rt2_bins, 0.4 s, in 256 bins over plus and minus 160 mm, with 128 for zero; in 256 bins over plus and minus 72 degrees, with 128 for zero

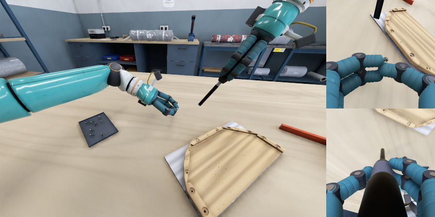R 532 -101 200, -1 42 -91, -93 34 16, 19, tips 0 -17 144, 12 19 146, -12 18 146. L 502 33 66, 3 -87 -50, -97 -14 20, 0, tips 0 5 128, 12 -4 130, -12 -4 130. Base. Head 12 36. Camera 194 18 298, 79 16 -59, 20 -98 0

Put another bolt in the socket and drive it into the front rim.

0 128 128 128 128 128 128 247 128 128 128 128 128 128 128 128 128 138 91 129 115 179 147 255 128 128 128 128 128 128 128 128 128 128 128 128 128 128
